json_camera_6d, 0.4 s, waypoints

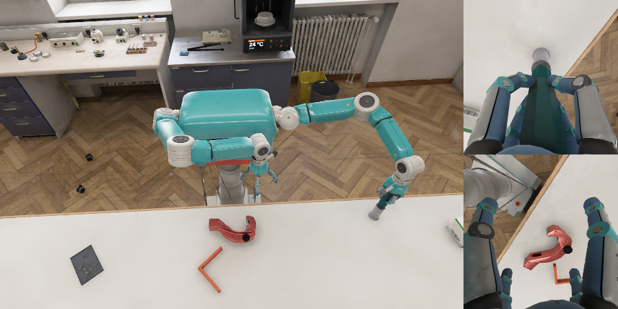R 118 109 1165, 6 67 74, -15 74 -66, 126, tips 0 -72 123, 73 0 123, 0 73 123, -73 0 123. L 669 185 1153, 4 67 74, -97 -14 18, 26, tips 0 21 123, 19 0 123, 0 -19 123, -20 0 123. Base. Camera 1930, -4 -67 -74
{"right": {"position": [0.118, 0.109, 1.165], "rotation": [0.987, 0.066, -0.147, -0.148, 0.736, -0.661], "gripper": 0.126, "thumb": [0.000, -0.072, 0.123], "index": [0.073, 0.000, 0.123], "middle": [0.000, 0.073, 0.123], "ring": [-0.073, 0.000, 0.123]}, "left": {"position": [0.669, 0.185, 1.153], "rotation": [-0.224, 0.729, -0.647, -0.974, -0.141, 0.178], "gripper": 0.026, "thumb": [0.000, 0.021, 0.123], "index": [0.019, 0.000, 0.123], "middle": [0.000, -0.019, 0.123], "ring": [-0.020, 0.000, 0.123]}, "base": [0.000, 0.000, 0.000]}

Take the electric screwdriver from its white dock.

{"right": {"position": [0.118, 0.108, 1.165], "rotation": [0.987, 0.066, -0.147, -0.148, 0.736, -0.661], "gripper": 0.126, "thumb": [0.000, -0.072, 0.123], "index": [0.073, 0.000, 0.123], "middle": [0.000, 0.073, 0.123], "ring": [-0.073, 0.000, 0.123]}, "left": {"position": [0.669, 0.180, 1.149], "rotation": [-0.223, 0.729, -0.647, -0.974, -0.139, 0.178], "gripper": 0.011, "thumb": [0.000, 0.001, 0.112], "index": [-0.010, 0.000, 0.105], "middle": [0.000, 0.008, 0.106], "ring": [0.009, 0.000, 0.105]}, "base": [0.000, 0.000, 0.000]}
